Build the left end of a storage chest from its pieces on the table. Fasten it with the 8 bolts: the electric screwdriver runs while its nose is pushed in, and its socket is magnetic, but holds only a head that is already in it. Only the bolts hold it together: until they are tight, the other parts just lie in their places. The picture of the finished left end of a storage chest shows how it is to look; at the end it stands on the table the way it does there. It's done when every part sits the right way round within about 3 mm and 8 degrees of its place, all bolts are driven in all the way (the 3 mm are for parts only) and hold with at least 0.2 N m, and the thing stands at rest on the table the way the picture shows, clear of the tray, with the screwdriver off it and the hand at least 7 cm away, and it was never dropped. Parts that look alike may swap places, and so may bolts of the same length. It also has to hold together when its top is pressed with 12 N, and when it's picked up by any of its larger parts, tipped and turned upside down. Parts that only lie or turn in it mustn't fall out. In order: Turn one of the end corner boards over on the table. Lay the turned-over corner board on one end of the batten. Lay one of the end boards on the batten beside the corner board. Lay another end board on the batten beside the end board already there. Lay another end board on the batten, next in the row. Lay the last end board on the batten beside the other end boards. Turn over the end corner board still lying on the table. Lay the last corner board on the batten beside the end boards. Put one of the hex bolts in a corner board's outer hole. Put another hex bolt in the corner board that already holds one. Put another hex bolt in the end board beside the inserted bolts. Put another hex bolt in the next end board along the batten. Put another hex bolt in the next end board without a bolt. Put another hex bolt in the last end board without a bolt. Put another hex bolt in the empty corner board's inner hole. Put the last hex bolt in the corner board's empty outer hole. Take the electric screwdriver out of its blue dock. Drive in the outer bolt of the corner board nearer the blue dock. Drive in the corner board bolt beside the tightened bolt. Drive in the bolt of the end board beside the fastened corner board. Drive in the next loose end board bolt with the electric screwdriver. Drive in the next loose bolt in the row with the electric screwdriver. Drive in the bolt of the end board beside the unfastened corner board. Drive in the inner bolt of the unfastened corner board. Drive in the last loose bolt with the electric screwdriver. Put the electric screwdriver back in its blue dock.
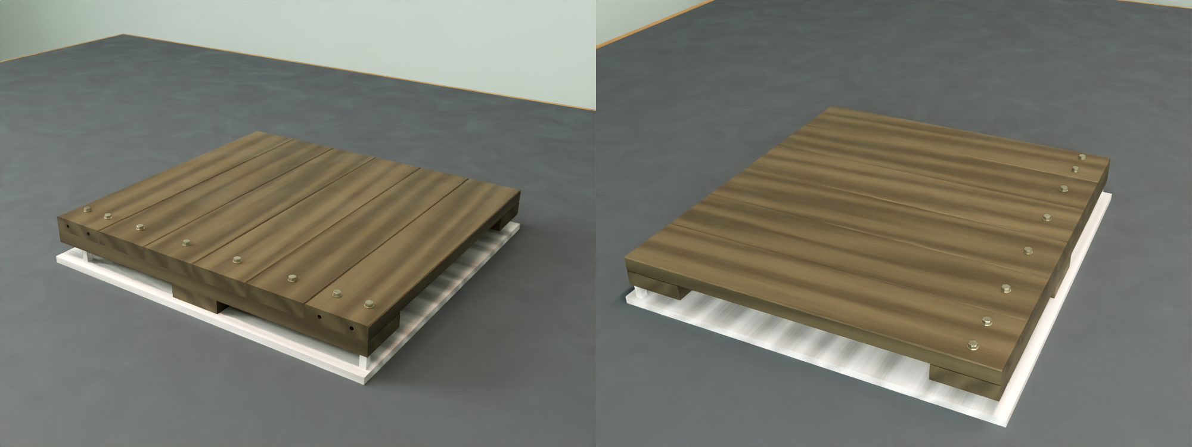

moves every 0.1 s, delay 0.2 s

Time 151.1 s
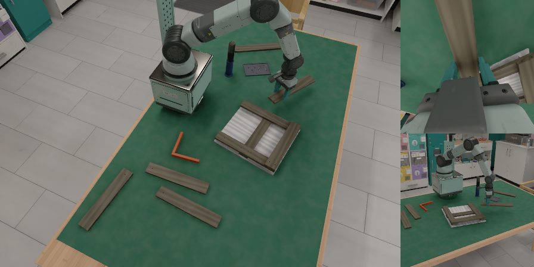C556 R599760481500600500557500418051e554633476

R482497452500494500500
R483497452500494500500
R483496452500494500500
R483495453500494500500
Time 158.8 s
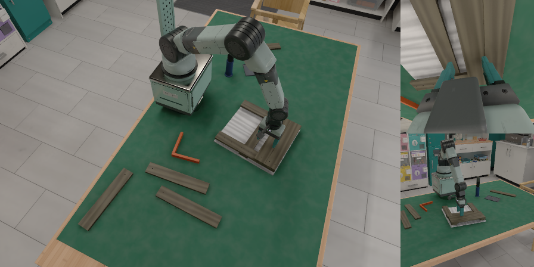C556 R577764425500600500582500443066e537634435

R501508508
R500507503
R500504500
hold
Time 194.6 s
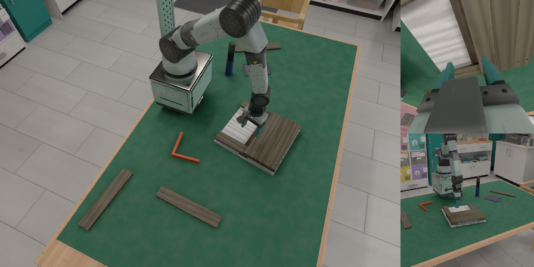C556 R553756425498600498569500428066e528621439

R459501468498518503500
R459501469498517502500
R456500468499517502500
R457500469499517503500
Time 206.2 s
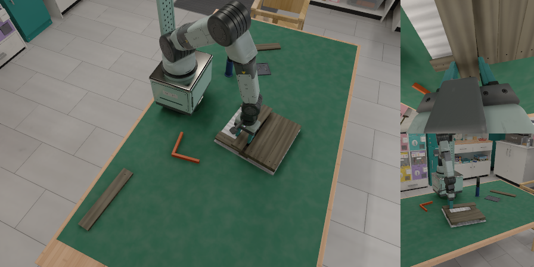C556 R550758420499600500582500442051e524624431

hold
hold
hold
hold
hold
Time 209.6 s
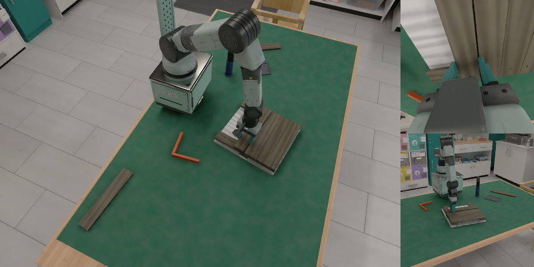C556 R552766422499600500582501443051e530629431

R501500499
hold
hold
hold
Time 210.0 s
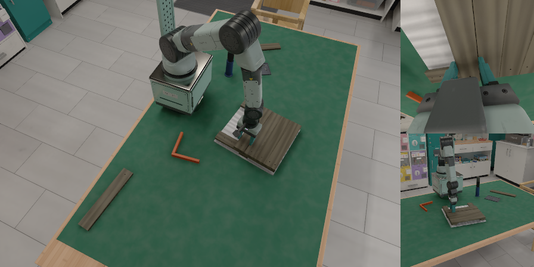C556 R552766422499600500582501443051e530630431

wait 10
R500500500500500500515
hold
hold
hold
R500499501
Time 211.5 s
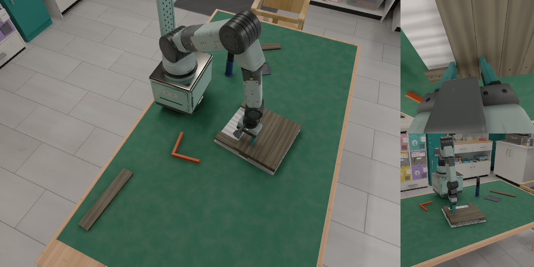C556 R552766422499600500582501443066e530630431

R500495502
R501491507
R503492521
R506496535
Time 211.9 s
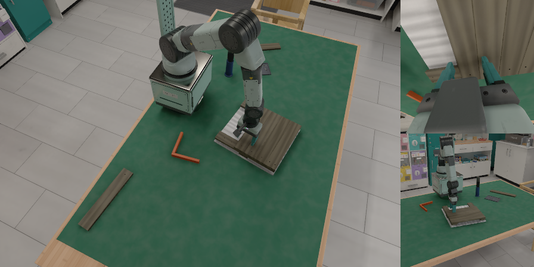C556 R552764423499600500582501443066e529628432

R507500542
R507501541500500499500
R505504530
R503507518
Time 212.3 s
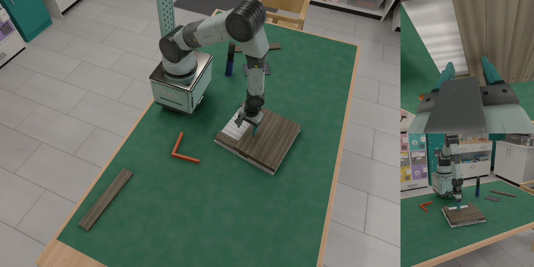C556 R555764441500600500582500443066e537625444

R502509508
R501507503
R500504500
hold
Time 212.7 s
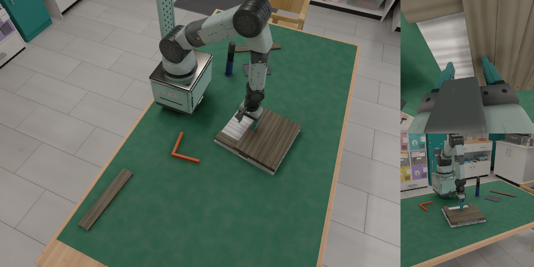C556 R556767444500600500582500443066e541628448

hold
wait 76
R500497500
R499490500
R494479498500503501500
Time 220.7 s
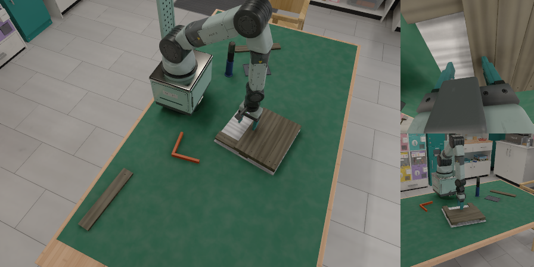C556 R556767444500600500582500443066e541627448

R487470494499508501500
R474475487499516501500
R460489481499524501500
R454499479499528502500
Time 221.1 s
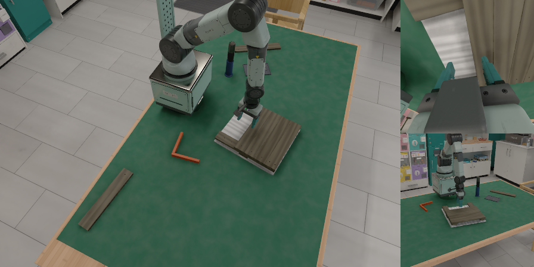C556 R552757442500600499577500437066e532618449

R455501478499528502500
R455502478499528502500
R454502477499529502500
R453502478499529503500
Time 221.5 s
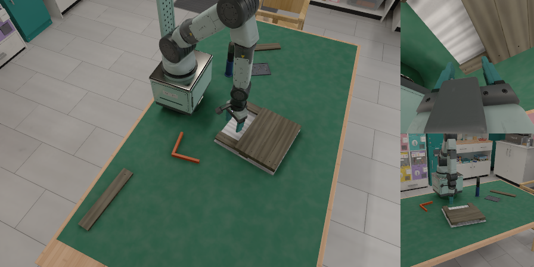C556 R533756433497600498547500412066e525617442

R452501478499529503500
R452502479500528503500
R454503478500528502500
R455502479500528502500
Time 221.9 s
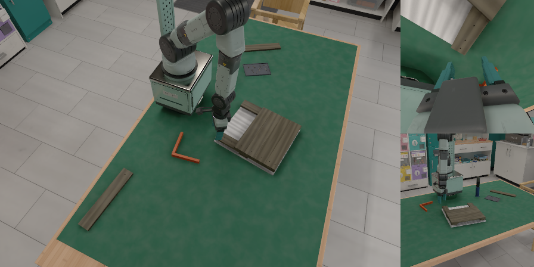C556 R513757424493600500505500400066e515617432

R455499480500528503500
R454499479501528503500
R454499479501528502500
R454500479501528502500
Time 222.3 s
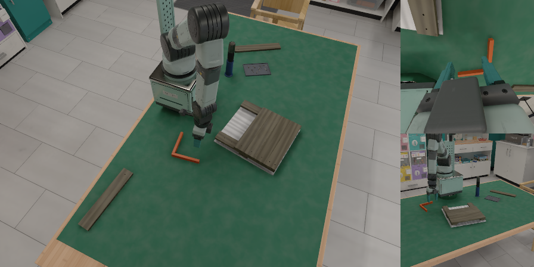C556 R491757414490599505459500409066e499618423

R455501479501528502500e469506488
R456501479502528502500
R456501478502528502500
R455501477502528502500
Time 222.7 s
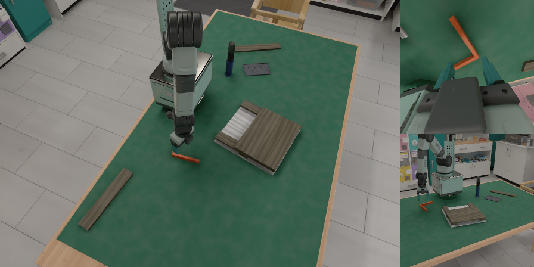C556 R474758406491599510429500430066e484620417

R455500477502529502500
R456499478502528501500
R454500479502528501500
R455501479501528501500
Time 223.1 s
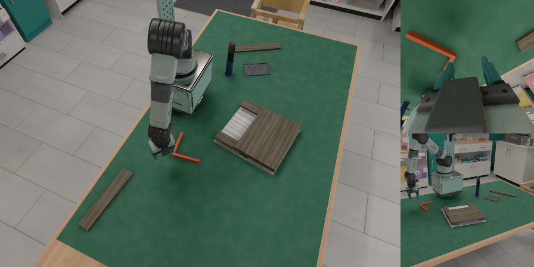C556 R455758396494598517406500465066e472625413

R454501478502529501500
R455501479502529500500
R455501480502528500500
R459501481502526499500
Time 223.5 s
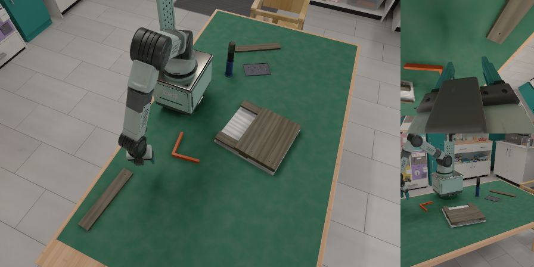C556 R436758387501598521400500507066e461632409

R462502481502524499500
R472502485501518500500
R481501491500512500500
R491500495500506500500
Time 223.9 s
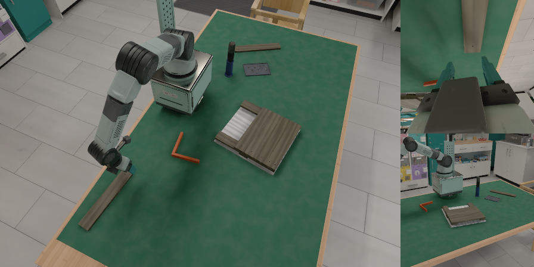C556 R419758379511597522410500543066e451642406

hold
hold
hold
hold
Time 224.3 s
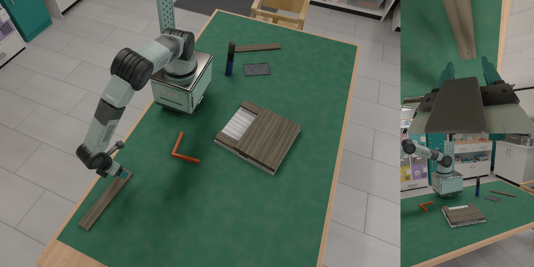C556 R416758377512597521413500550066e449644406

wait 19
R500502500499500501500
R499506499497500502500
R498512496494500503500
R496519494490500505500
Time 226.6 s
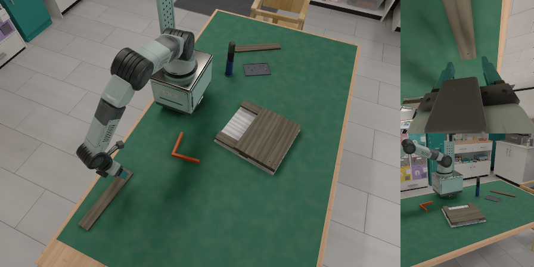C556 R416759377511598519413500550066e449643406

R495524494488500506500
R494524495489500507500
R496522497492500505500
R498517498495500503500
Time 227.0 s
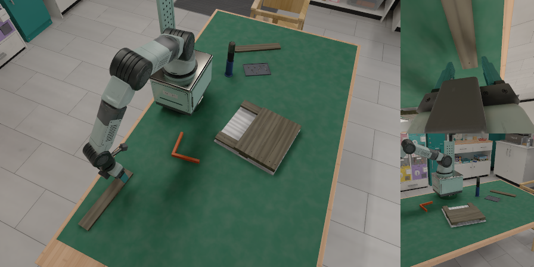C556 R414767375504600506413500550066e447645406

R499513499
R500508499
R500505500
hold
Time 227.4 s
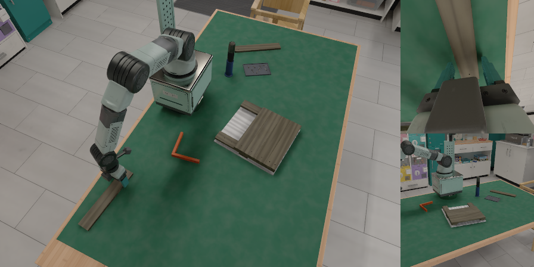C556 R413774374500600500413500550066e445648405

R500501500
hold
R500500500500500500460
R500500500500500500460
R500500500500500500460
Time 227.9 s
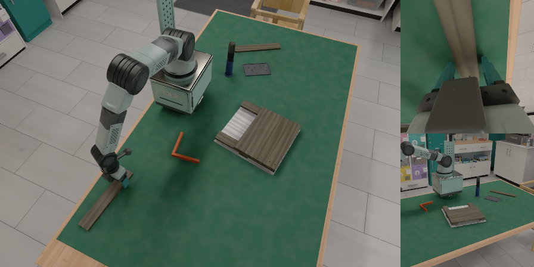C556 R413775374500600500413500550066e445648405

R500500500500500500460
R500500500500500500460
R500499500500500500490
R500499500500500500490
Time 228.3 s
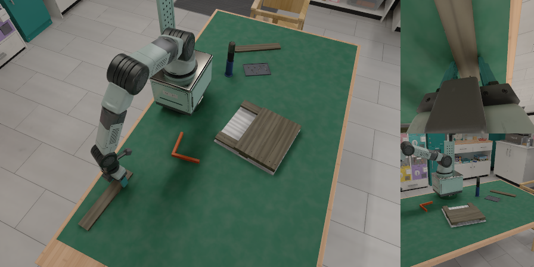C556 R413775374500600500413500550052e445648405

R500500500500500500490
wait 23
R500499500
R500494500
R501487500
R504475501500497500500
R511467503500492500500
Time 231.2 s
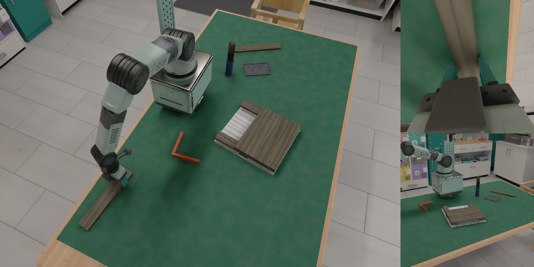C556 R413773374500600500413500550051e446646406

R524471508499483500500
R537482514500475500500
R544491518500470500500
R546494520500469500500
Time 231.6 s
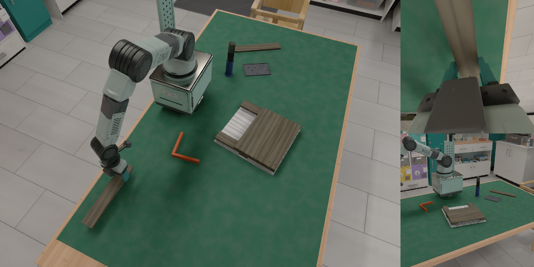C556 R420762376500600500406500534051e451634411

R547496520500468500500
R547497519500468500500
R545497518500469500500
R546497519500468500500
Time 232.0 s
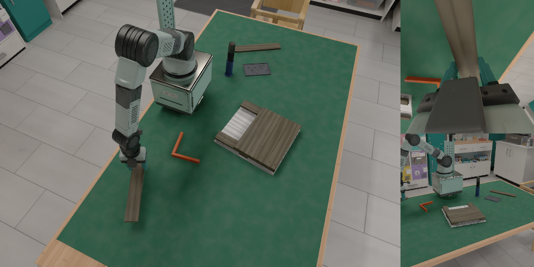C556 R440760384500600500401500488051e457626414

R545498520500469500500
R547498520500468500500
R546497520500469500500
R546496520500469500500
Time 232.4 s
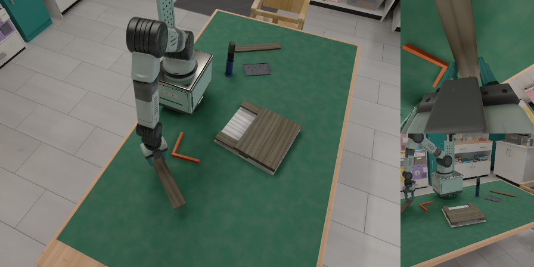C556 R462759394500600500421499439051e467622416

R546496520500469500500
R545497520500469500500
R546497520500469499500
R547497520500468499500
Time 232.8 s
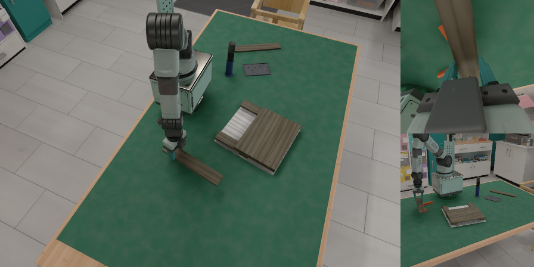C556 R481757403499600499457499410051e481618418

R546497520500468500500
R545498520500469500500
R545498520501469500500
R546498520501468500500
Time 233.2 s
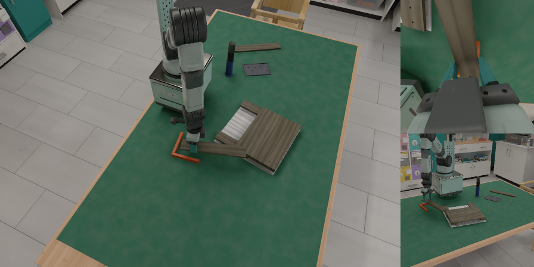C556 R501756411499600499503499400051e498617423

R546498519500469499500
R548498520500468499500
R547497520500468499500
R545497519500469499500
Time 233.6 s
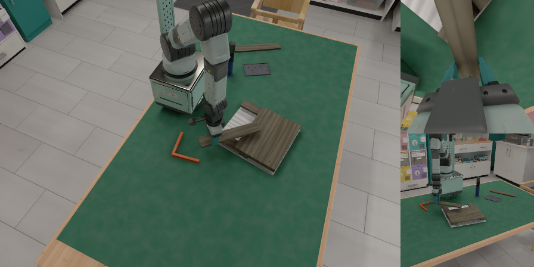C556 R518756419500600499543500410051e512616431

R541502516500472499500
R534507514500477500500
R520511508500487500500
R508512502500495499500
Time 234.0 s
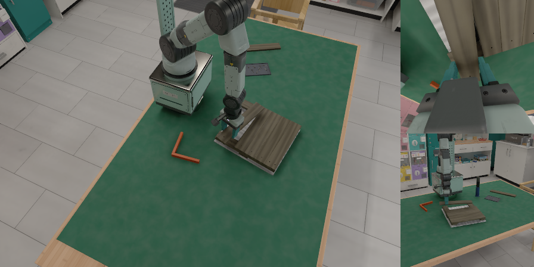C556 R536756426500600499577499436051e523618437

R500508500
hold
hold
R500499500501500500500
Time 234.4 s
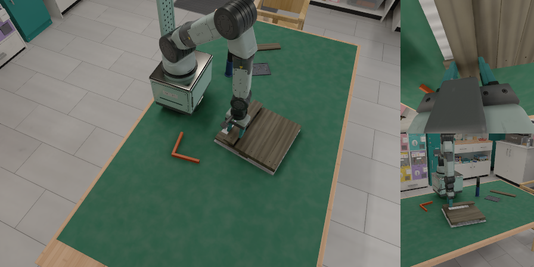C556 R540760427501600499582499443051e526621437

hold
hold
hold
hold
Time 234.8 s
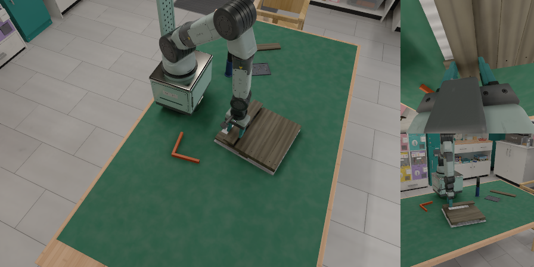C556 R540760427501600500582499443051e526621436

hold
R500500500
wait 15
R500501501
R501503502
R502506504500499500500
R503509504
R503510504500500500500
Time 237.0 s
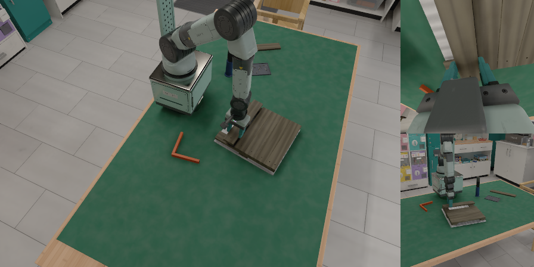C556 R540761428500600500582500443051e527622437

R502509503
R502506501
R501505500
R501503500
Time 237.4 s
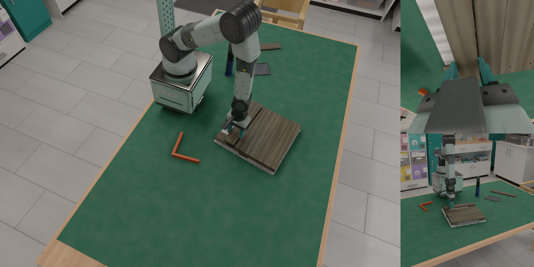C556 R541765429500600500582500443051e531625437

R501502500
R501501499
R501501499
hold
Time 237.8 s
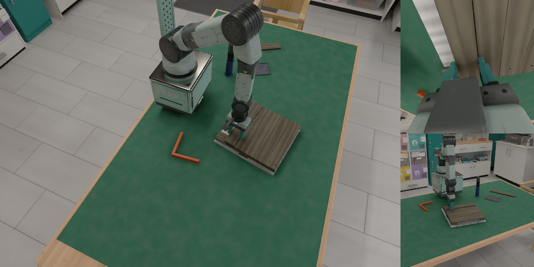C556 R541766429500600500582500443051e532627437

hold
R500500500
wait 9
R500500500500500500515
hold
hold
